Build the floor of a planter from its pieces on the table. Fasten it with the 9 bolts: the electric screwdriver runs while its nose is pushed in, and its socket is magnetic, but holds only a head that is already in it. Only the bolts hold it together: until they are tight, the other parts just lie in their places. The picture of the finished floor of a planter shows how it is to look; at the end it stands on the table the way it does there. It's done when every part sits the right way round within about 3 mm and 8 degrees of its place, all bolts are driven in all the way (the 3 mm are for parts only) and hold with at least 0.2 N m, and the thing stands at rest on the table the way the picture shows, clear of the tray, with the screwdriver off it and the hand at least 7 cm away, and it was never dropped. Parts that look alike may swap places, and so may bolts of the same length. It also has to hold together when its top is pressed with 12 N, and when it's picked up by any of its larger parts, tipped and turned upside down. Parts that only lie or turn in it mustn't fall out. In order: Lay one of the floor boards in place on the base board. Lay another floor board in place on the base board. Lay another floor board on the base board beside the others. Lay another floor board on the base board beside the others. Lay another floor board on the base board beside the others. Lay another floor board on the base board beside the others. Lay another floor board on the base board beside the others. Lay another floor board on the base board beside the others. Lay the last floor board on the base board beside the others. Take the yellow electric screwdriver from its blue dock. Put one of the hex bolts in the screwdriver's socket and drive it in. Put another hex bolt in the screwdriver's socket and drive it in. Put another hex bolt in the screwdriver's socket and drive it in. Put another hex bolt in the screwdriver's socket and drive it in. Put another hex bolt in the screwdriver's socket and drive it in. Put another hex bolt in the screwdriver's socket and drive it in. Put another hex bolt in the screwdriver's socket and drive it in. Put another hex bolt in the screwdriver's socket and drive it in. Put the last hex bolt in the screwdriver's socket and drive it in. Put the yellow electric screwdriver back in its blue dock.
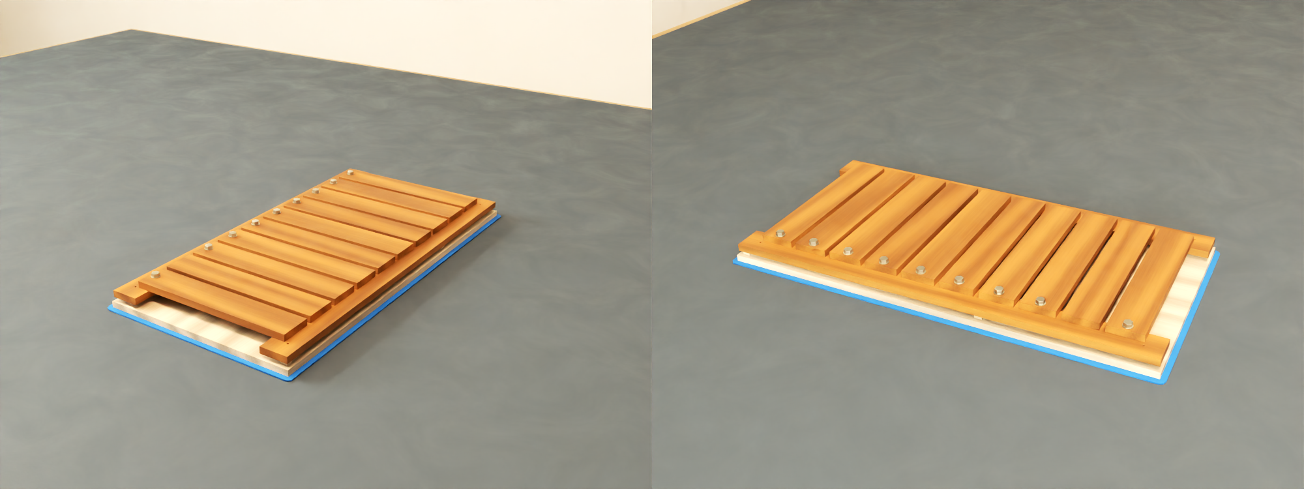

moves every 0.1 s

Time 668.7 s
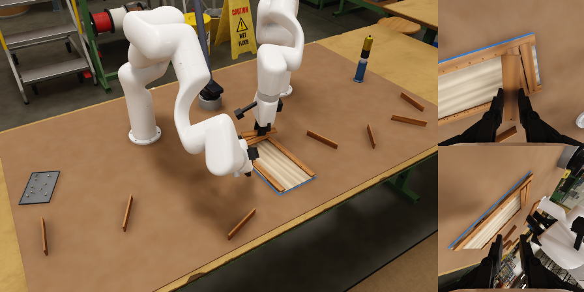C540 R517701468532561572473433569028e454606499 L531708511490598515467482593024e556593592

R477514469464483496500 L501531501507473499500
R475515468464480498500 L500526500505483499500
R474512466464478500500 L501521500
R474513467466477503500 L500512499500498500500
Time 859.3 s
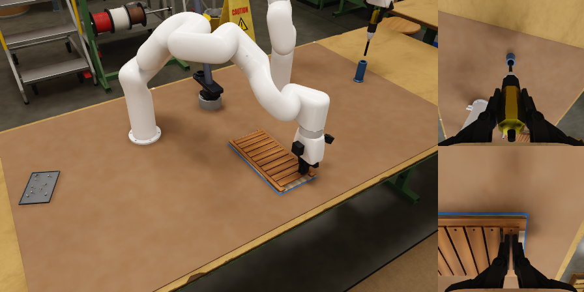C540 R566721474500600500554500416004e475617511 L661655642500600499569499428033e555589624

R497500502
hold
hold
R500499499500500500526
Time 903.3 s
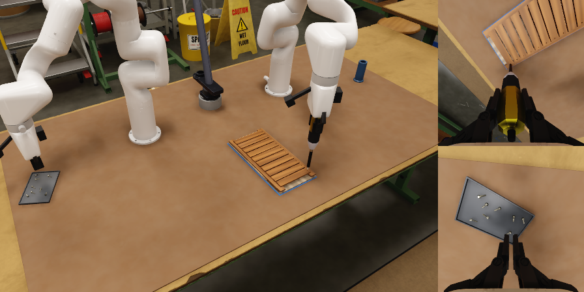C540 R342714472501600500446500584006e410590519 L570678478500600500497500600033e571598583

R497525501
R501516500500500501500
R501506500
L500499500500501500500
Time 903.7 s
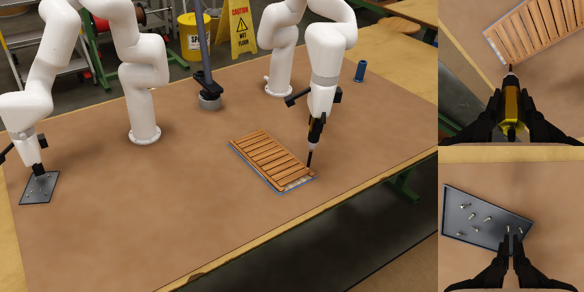C540 R341721472500600500450500586006e410592510 L570678478500600500497500600033e571598583

hold
R501500499
hold
hold
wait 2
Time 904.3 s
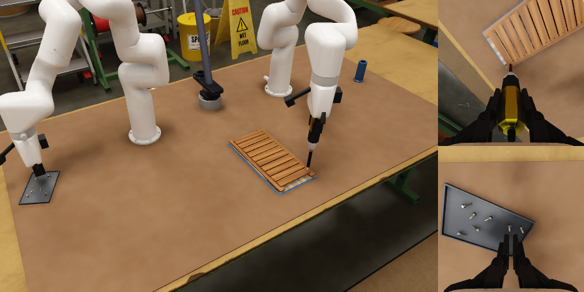C540 R341721472500600500449500586006e410592511 L569678478500600500498500600033e571598583

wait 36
R500502499
R500506497500499500500 L500501500
R500509497 L499502499
R500508498500499500500
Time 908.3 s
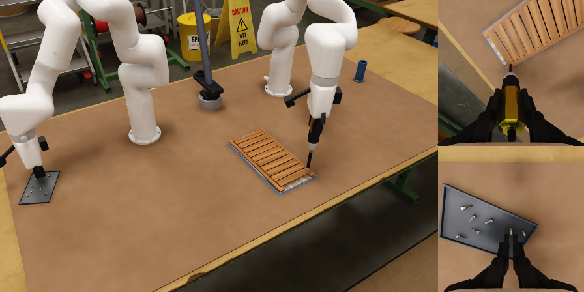C540 R341723471500600500448500586006e410593508 L569678478500600500498500600033e571598583

R500506500 L500500500
R499505500 L500500500
L500502500
R500502500 L500502499
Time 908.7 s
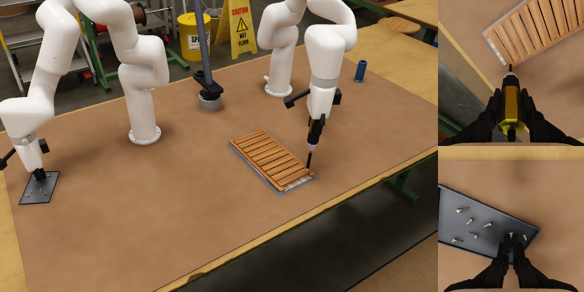C540 R341725471500600500448500585006e410594505 L569679478500600500498500600033e571598582

L501502499
R501502501
hold
hold
R500501500 L500498500
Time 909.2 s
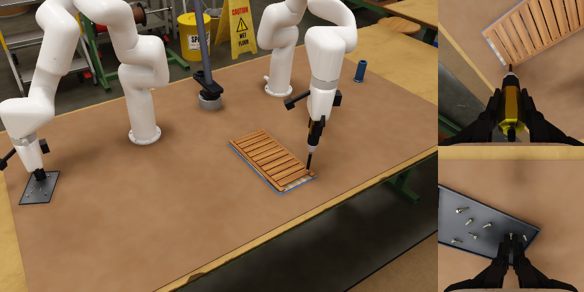C540 R341726471500600500448500585006e410594505 L570680477500600501498499600033e572599582

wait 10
R500501500500500500495 L500500500
L500501500
L501503500
L501503500
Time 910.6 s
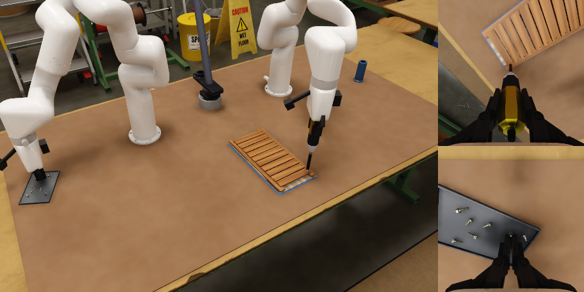C540 R341726471500600500448500585003e409595505 L569680477500600501498499600033e572599582

R500498500 L501505500
L501506501
R500501500 L501506501
L501506501
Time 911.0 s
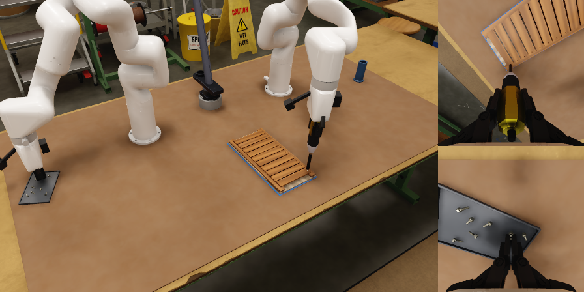C540 R341725471500600500448500585002e410594505 L570681477500600501498499600033e572599582

hold
L500506501
L499506501
hold
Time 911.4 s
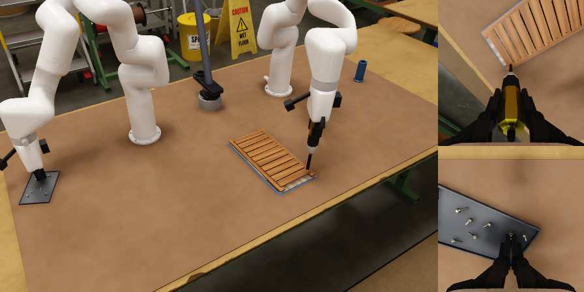C540 R341726471500600500448500585002e410595505 L570681477500600501498499600033e572599582

R500501500
L500505500
hold
hold
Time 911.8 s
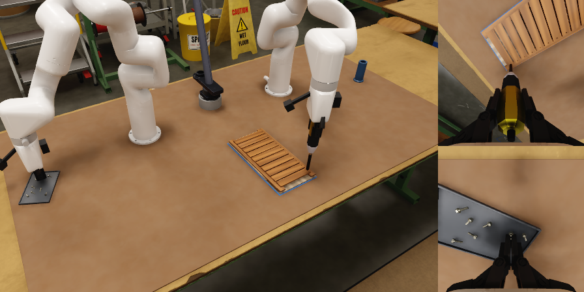C540 R341726471500600500448500585002e410595505 L570681477500600501498499600033e572599581

L500506501
hold
L501506501
hold
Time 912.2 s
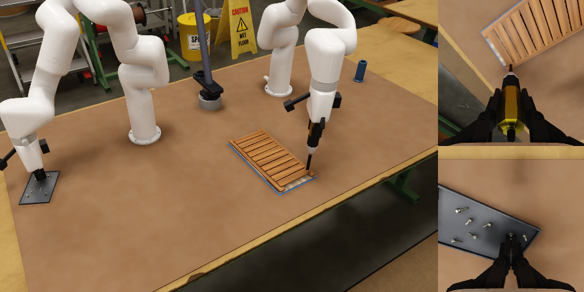C540 R341726471500600500448500585002e410595505 L569682477500600501498499600033e572599581

hold
L500505501
hold
L500505501
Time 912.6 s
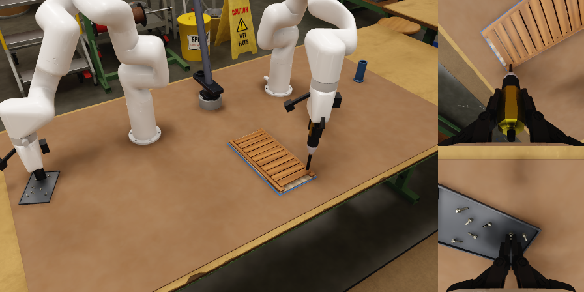C540 R341726471500600500448500585002e410595505 L570682477500600501498499600033e572599581

hold
L500506501
hold
hold
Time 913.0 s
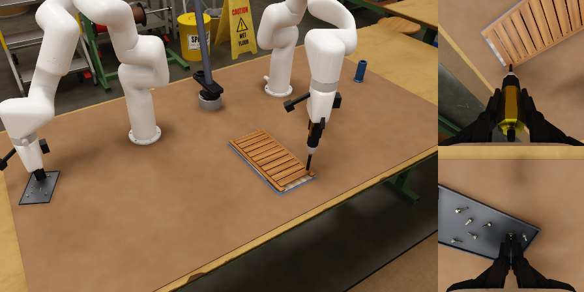C540 R341726471500600500448500585002e410595505 L570682477500600501498499600033e572599581

L501505501
hold
L501505500
L500505500
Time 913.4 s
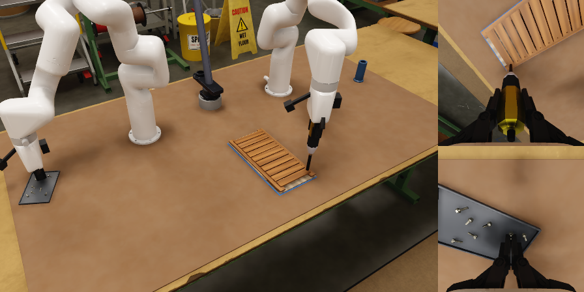C540 R341726471500600500448500585002e410595505 L570682477500600501498499600033e572599581

hold
hold
L500505501
L500506501
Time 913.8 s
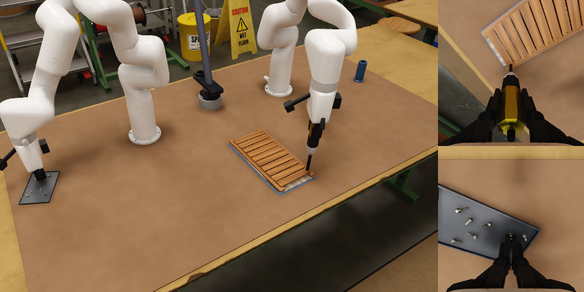C540 R341726471500600500448500585002e410595505 L570682477500600501498499600033e572599581

hold
hold
hold
L500506501
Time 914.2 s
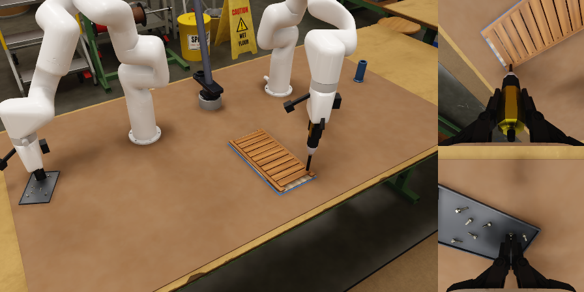C540 R341726471500600500448500585002e410595505 L570682477500600501498499600033e572599581

hold
L500506501
hold
L500506500
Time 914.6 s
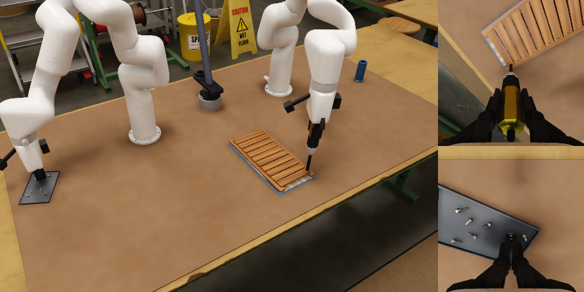C540 R341726471500600500448500585002e410595505 L570682477500600501498499600034e572599581

hold
hold
L500506501
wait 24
R500500500
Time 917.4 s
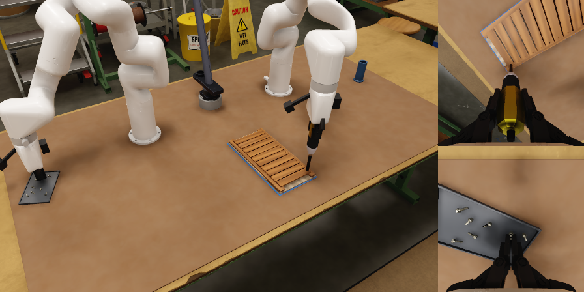C540 R341726471500600500448500585002e410595505 L570683477500600501498499600034e572599581

R500495500 L500503501
R500487500 L501500501
R498471499 L500496501
R498458499 L500493501
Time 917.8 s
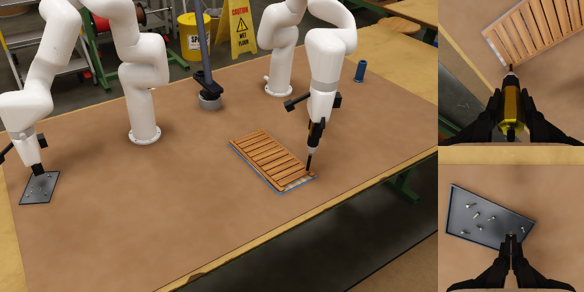C540 R341717471499600499448500585002e411592511 L570682477500600500498500600034e572599582

R505453495502495498500 L498482500
R516455491504489496500 L495466500
R530467485506480494500 L480464500
R539481480508473492500 L462474502
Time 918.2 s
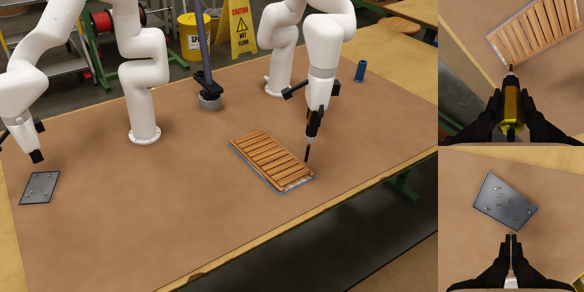C540 R347703468503600503436500577002e410589531 L567671477500600500498500600034e570598583

R548492475509468490500 L449484503
R549498474509467489500 L446486502
R549502475508468487500 L446490502
R550504473506467485500 L446492501
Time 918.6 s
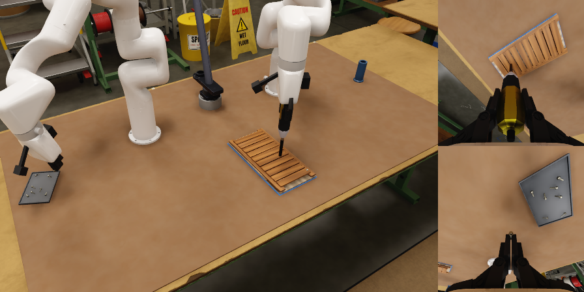C540 R370701456514597522406506534002e413589522 L542666478500600501498499600034e565598582

R549504473504469484500 L447490500
R549504472502470482500 L449489499
R551504472501470479500 L449490500
R551504474500471477500e515515462 L447490501500499500500
